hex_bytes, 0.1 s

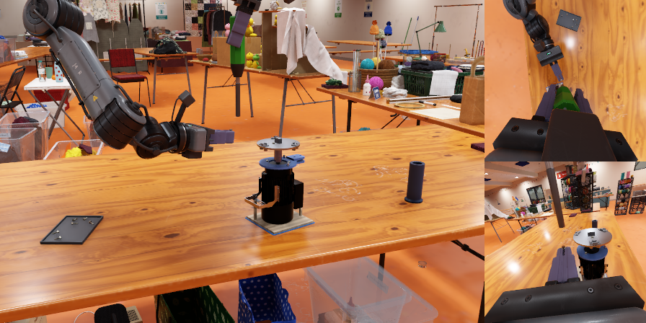R -36 260 1066, 77 15 62, 63 -1 -78, 2. L -18 42 1083, -34 94 -4, -9 1 100, 37. Base. Camera 1236, 0 29 96, 100 1 0

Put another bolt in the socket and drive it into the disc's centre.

829805840800800800FF1800800800800800800FFF800800800
